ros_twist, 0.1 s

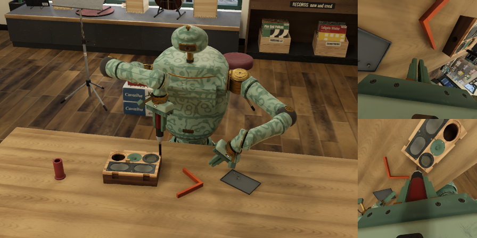R 546 -68 237, 1 0 -100, -53 -85 0, 31. L 530 160 69, -21 -59 -77, -2 -79 61, 6. Base. Camera 1923 235 1089, -85 -14 -50, -16 99 1

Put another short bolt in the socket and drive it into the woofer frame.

right_twist: {linear: {x: 0.019, y: -0.046, z: -0.028}, angular: {x: 0.02, y: 0.02, z: 0.20}}
right_gripper: {position: 0.021}
left_twist: {linear: {x: 0.013, y: 0.081, z: -0.019}, angular: {x: 0.84, y: 0.60, z: 1.33}}
left_gripper: {position: 0.008}
cmd_vel: {linear: {x: 0.000, y: 0.000}, angular: {z: 0.00}}
